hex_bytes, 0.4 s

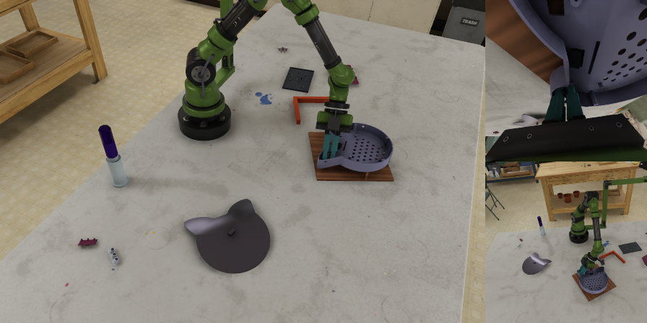R 257 766 802, -10 83 -55, 96 -5 -26, 10. Camera 811, 1 70 71, 100 -1 0

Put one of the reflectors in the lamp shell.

7F98017F5800800800E06
